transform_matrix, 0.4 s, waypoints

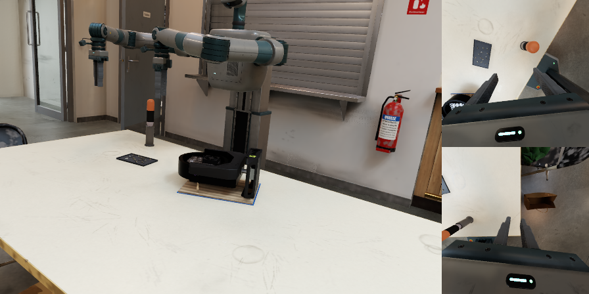R 516 -510 269, 0 0 -100, -18 -98 0, 27. L 456 -121 266, -2 1 -100, -84 -55 1, 100. Base. Camera 1603 1070 475, -78 -57 -26, -60 79 8
right matrix: 0.984 -0.179 0.000 0.516 -0.179 -0.984 0.005 -0.510 -0.001 -0.004 -1.000 0.269; gripper: 0.027
left matrix: 0.548 -0.836 -0.021 0.456 -0.836 -0.548 0.007 -0.121 -0.017 0.014 -1.000 0.266; gripper: 0.100
base: 0.000 0.000 0.000

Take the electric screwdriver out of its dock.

right matrix: 0.983 -0.185 0.001 0.516 -0.185 -0.983 0.001 -0.515 0.001 -0.001 -1.000 0.267
left matrix: 0.548 -0.837 -0.008 0.441 -0.837 -0.548 -0.001 -0.194 -0.004 0.007 -1.000 0.287
base: 0.000 0.000 -0.001
